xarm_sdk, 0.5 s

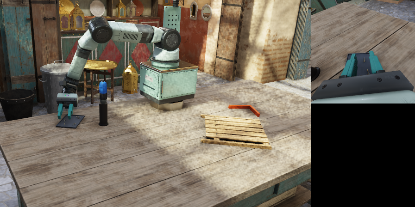R -9 -597 43, 75 -44 -50, -51 -86 0, 36. Camera 1391 -1048 645, -77 54 -35, 56 83 4
arm.set_servo_cartesian([-9.3, -597.5, 43.2, -179.8, -60.0, -30.9])
arm.set_gripper_position(327)

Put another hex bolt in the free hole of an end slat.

arm.set_servo_cartesian([-10.1, -597.1, 38.8, -179.8, -59.9, -30.9])
arm.set_gripper_position(100)
